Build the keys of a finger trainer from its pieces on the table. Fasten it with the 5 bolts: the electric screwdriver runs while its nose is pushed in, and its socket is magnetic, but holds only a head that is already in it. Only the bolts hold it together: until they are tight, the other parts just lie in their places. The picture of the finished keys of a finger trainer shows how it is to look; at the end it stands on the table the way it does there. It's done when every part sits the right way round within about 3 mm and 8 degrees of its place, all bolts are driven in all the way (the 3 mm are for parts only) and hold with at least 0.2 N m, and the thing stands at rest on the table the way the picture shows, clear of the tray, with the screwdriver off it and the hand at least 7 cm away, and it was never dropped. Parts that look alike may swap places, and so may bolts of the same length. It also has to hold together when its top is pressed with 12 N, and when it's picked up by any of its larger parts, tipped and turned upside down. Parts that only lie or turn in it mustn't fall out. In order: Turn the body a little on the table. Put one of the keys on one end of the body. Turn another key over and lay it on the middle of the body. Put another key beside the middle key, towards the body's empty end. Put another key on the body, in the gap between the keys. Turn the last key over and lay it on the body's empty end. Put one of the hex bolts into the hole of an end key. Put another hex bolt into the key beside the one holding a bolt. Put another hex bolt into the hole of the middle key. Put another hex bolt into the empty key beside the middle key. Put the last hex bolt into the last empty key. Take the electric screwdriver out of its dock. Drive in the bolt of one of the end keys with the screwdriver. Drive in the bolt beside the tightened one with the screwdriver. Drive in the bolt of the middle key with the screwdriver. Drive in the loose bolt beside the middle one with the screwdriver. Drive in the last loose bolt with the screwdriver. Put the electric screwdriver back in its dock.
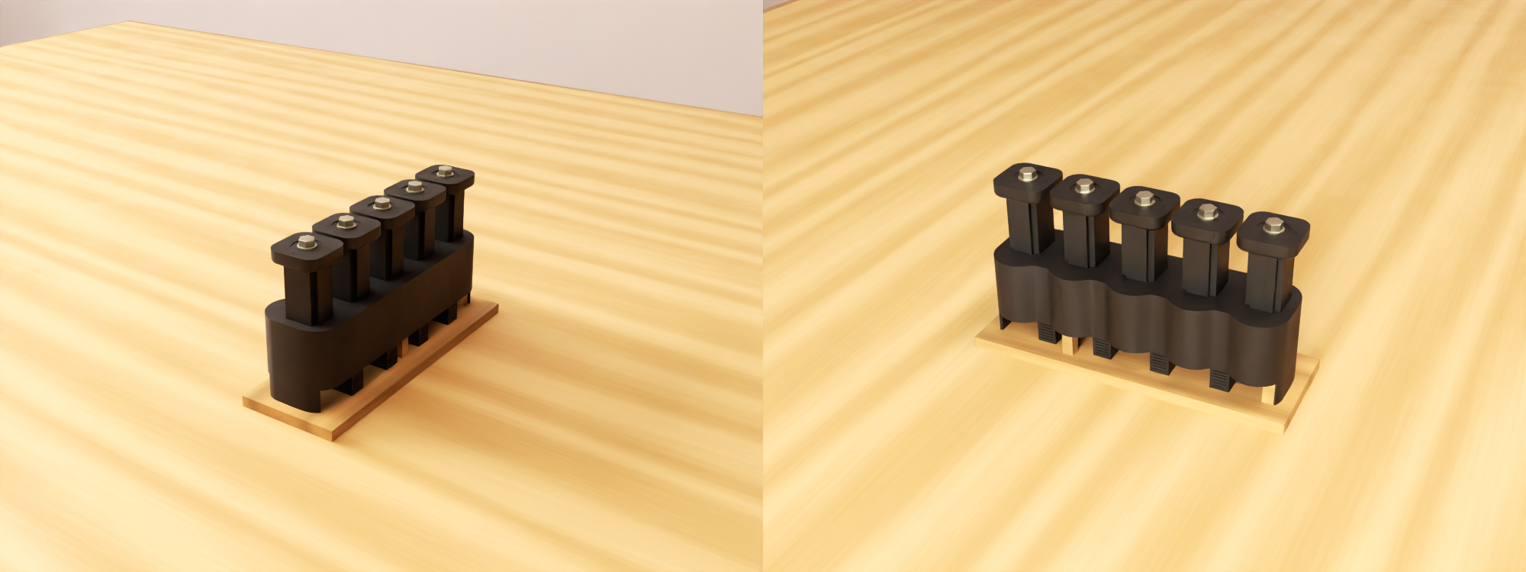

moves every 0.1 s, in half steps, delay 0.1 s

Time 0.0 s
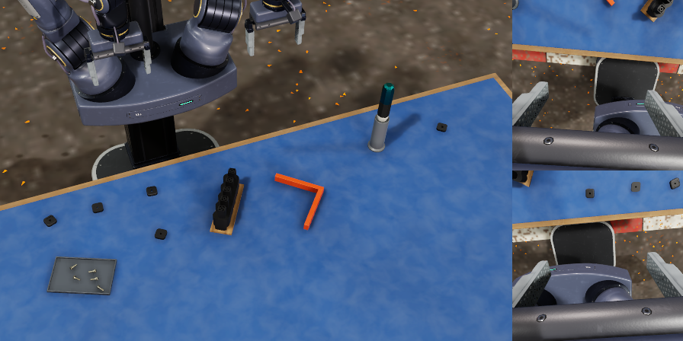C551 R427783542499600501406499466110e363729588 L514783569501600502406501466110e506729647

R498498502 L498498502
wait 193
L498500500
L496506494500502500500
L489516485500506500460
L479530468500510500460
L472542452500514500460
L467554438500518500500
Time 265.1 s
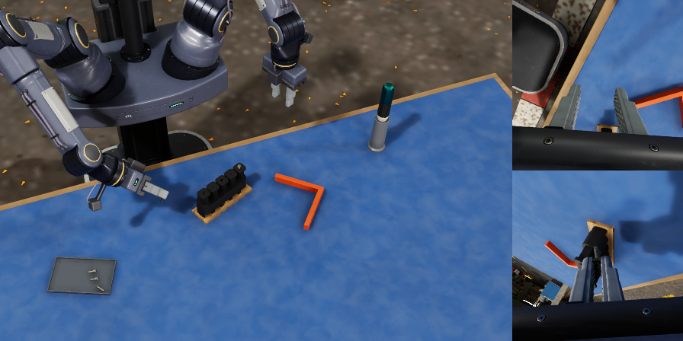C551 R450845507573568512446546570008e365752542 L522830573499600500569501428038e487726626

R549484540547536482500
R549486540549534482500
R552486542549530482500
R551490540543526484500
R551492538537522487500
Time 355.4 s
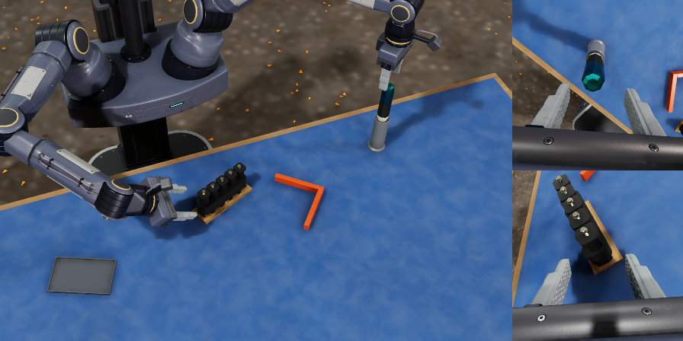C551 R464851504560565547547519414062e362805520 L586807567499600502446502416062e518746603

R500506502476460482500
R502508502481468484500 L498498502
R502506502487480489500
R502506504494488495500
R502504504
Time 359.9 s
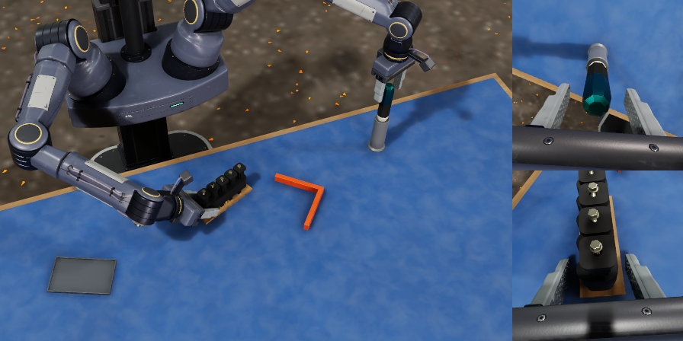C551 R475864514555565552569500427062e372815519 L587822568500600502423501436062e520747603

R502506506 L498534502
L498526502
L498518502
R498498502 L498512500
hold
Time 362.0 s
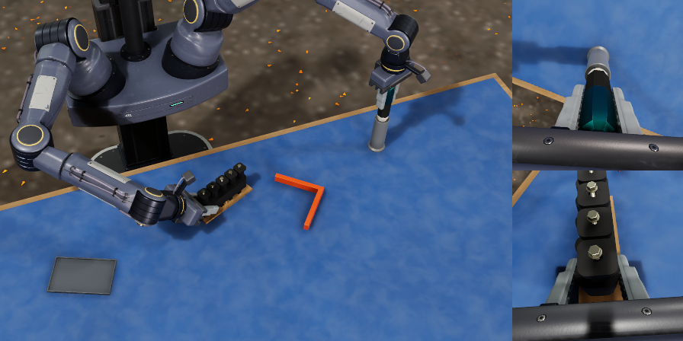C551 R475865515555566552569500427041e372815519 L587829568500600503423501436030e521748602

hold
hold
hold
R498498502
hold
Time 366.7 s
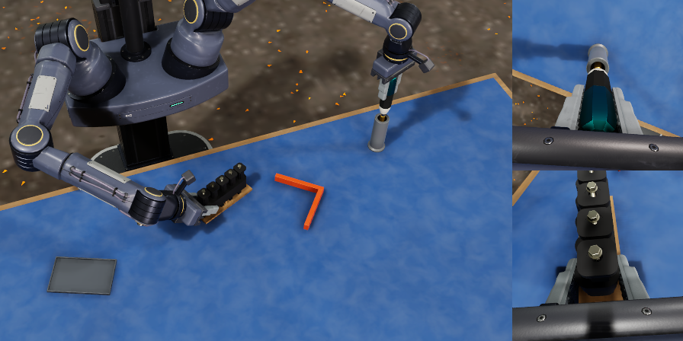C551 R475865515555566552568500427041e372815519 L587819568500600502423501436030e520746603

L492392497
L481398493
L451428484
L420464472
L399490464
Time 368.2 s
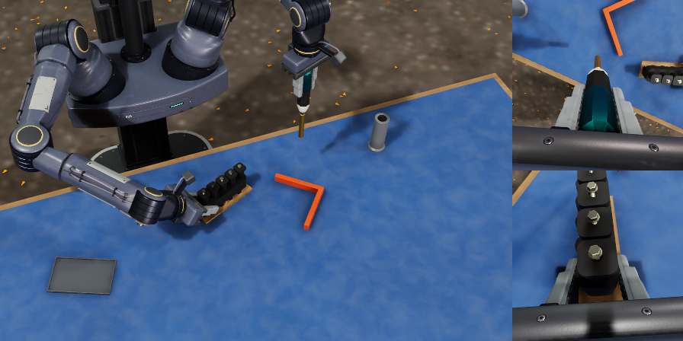C551 R475865515555566552568500427041e372816519 L529797546501600502425502434030e493730615

L399502464
L401502464
L403500466498498500500
L415506471
L434514479
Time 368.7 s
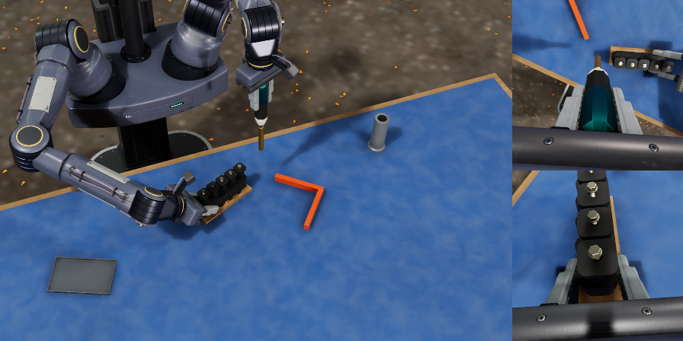C551 R475865515555566552568500427041e372816519 L504799537501600501426502433030e486729613

L461520487500500502500
L484518495
L498510500
hold
hold
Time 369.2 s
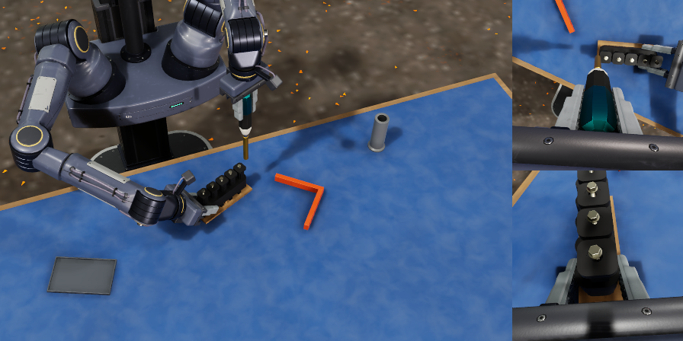C551 R475865515555566552568500427041e372816519 L497803534501600501426501432030e483729610

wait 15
L498498502
L490500497
L481504491
L477504488
L479504490
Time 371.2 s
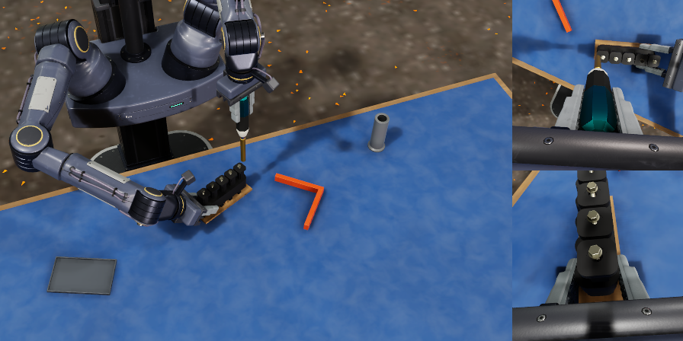C551 R475865515555566552568500427041e372816519 L494804533501600501426501433030e482729609

L486506495
L494508500
L500506502
L500500502
hold
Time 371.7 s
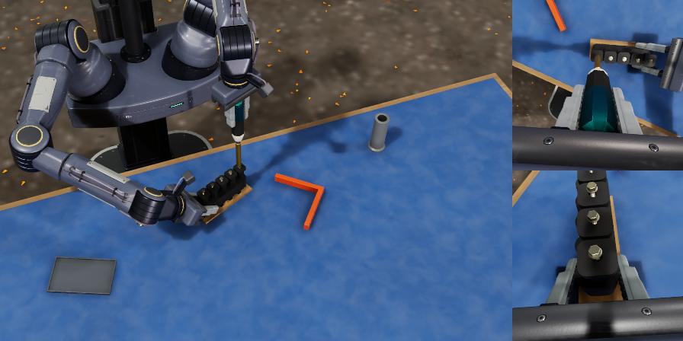C551 R475865515555566552568500427041e372816519 L492806531501600501426501433030e481730607

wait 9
L500498502
L500504502
L500508502
L498510502
L498510502
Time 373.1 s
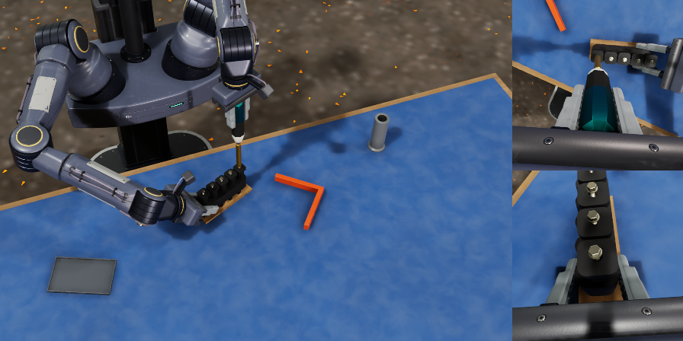C551 R475865515555566552568500427041e372816519 L492807531501600501426501433030e481730607

L500512502
L500508502
hold
L498506502
hold
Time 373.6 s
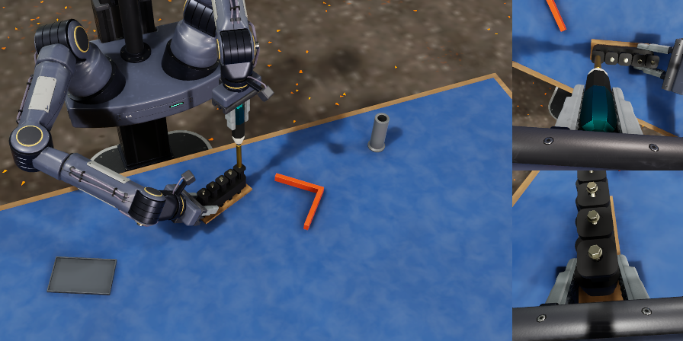C551 R475865515555566552568500427041e372816519 L492808531501600502426502433030e481730606

L500508504
hold
hold
L498506502
L498508502
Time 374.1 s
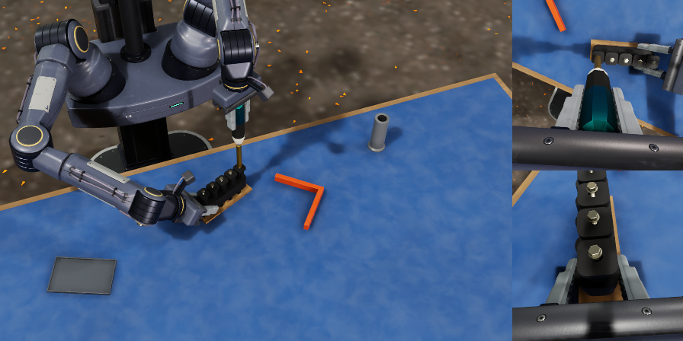C551 R475865515555566552568500427041e372816519 L492809531501600501426501433030e481730607

hold
hold
L500508502
hold
hold
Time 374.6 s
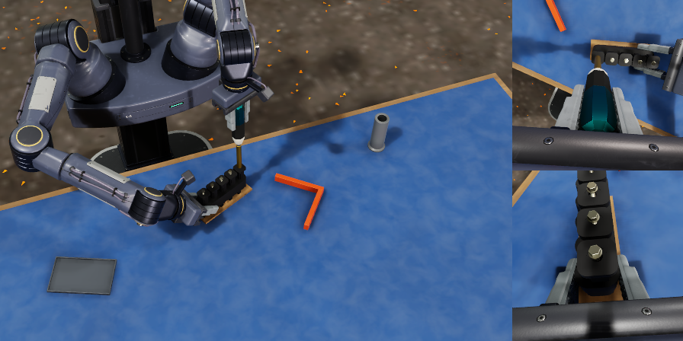C551 R475865515555566552568500427041e372816519 L492809531501600501426502433030e481730607

L498508502
hold
hold
hold
L500508502
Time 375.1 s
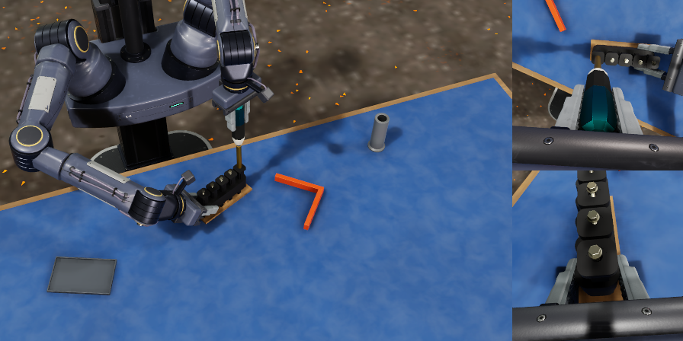C551 R475865515555566552568500427041e372816519 L492810531501600501426502433030e481730606

hold
L498508502
L498508502
hold
hold
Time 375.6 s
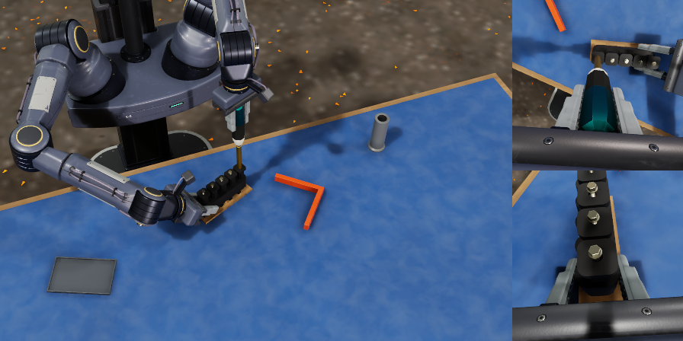C551 R475865515555566552568500427041e372816519 L492810531501600501426502433030e481730606

L498508502
hold
L498508502
hold
L498510502
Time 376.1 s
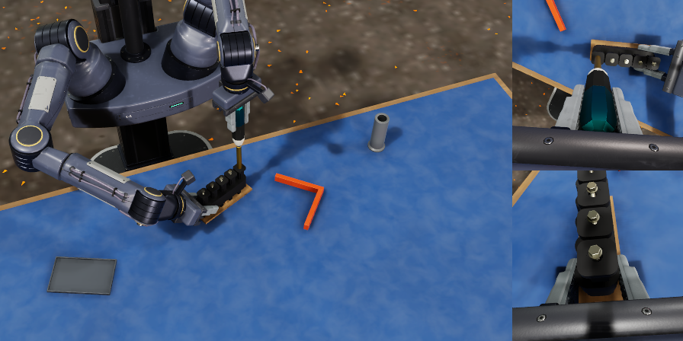C551 R475865515555566552568500427041e372816519 L492810531501600501427502432030e481730606

hold
L500508502
hold
hold
hold
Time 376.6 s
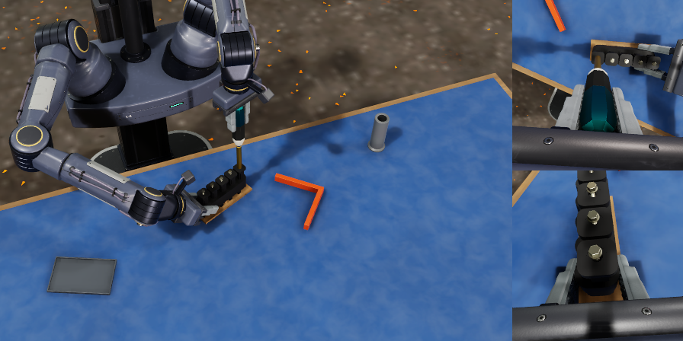C551 R475865515555566552568500427041e372816519 L493810531501600502426502433030e481730606

hold
hold
hold
Le548506502
hold
L500502504
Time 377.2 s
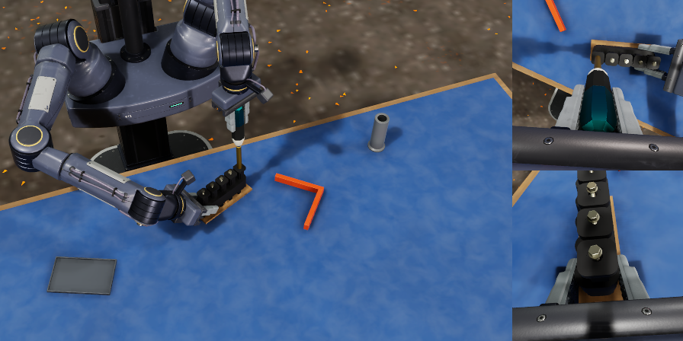C551 R475865515555566552568500427041e372816519 L492810531501600502426502433030e487731607

L498486502
L496474500
L492472497
L483474489
L472488480
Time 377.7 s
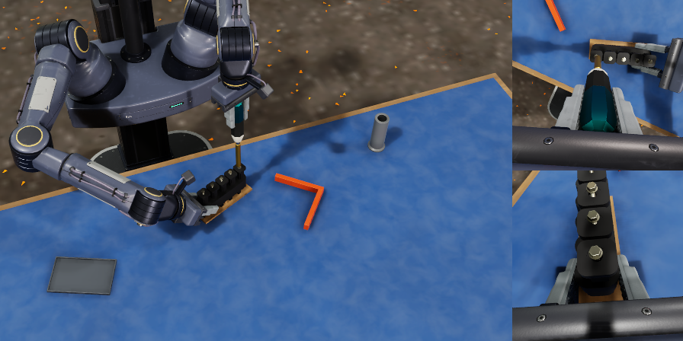C551 R475865515555566552568500427041e372816519 L491805530501600501426501433030e487731607

L470498476
L476504482
L487506493
hold
hold
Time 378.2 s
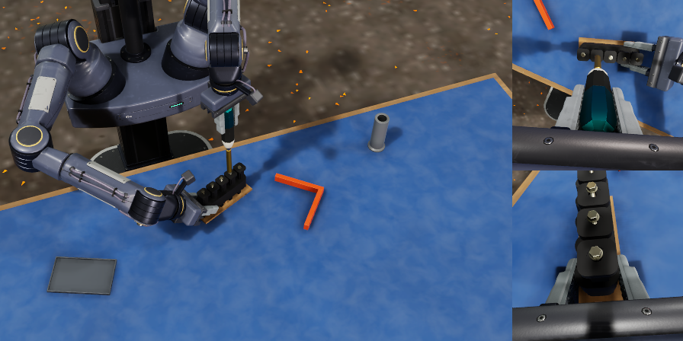C551 R475865515555566552568500427041e372816519 L486807526501600501426501433030e484732604

hold
hold
hold
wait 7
L500502502
L502506502
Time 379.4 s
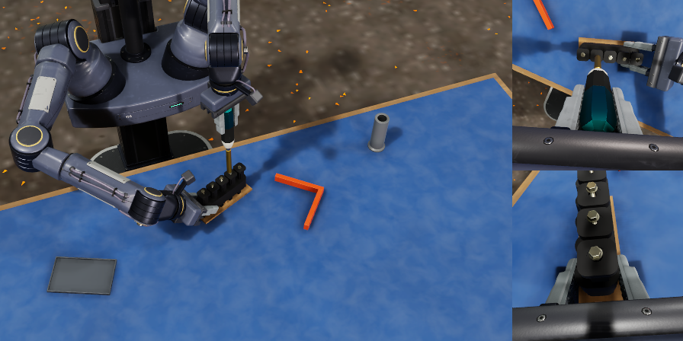C551 R475865515555566552568500427041e372816519 L486807526501600501426501433030e484732603

L502510502
L500512504
hold
L500508502
hold
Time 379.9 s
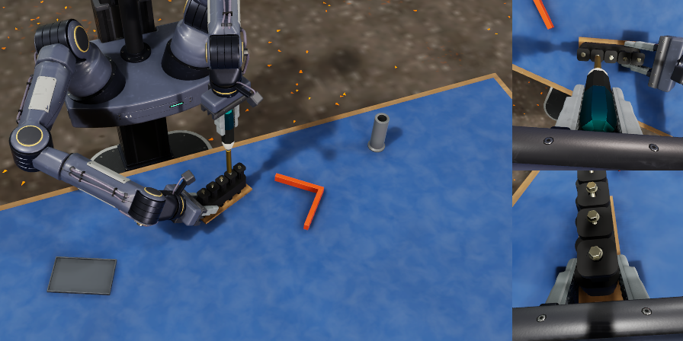C551 R475865515555566552568500427041e372816519 L486808526500600502426502433030e484732603

hold
L496508500
L500508502
L498506502
L500506504
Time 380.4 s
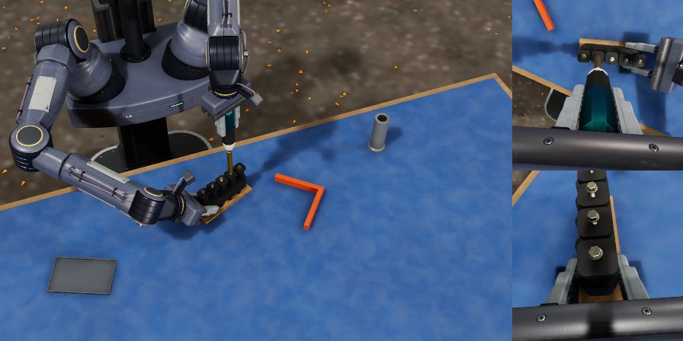C551 R475865515555566552568500427041e372816519 L487809526501600502426502433030e484732603

L500508504
L502508504
hold
L500508502
hold
